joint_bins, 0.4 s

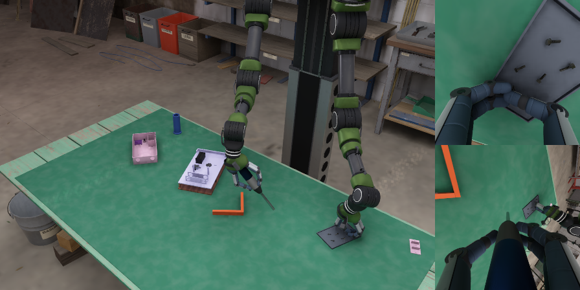R joints -31 40 49 -1 -77 -100, 595 182 194, -26 56 -78, -62 53 58, 26, tips 0 -22 144, 12 22 146, -12 21 146. L joints 45 19 53 20 -96 52, 395 524 3, -14 15 -98, 11 -98 -17, 0, tips 0 3 127, 12 -3 129, -12 -3 129. Torso joints 735. Base. Camera 1633 964 1231, -61 -57 -55, -68 73 -1

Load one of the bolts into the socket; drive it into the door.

128 128 128 128 128 128 22 128 128 128 128 128 128 128 127 128 128 127 132 128 125 129 0 128 128 128 128 128 128 128 128 128 128 128 128 128
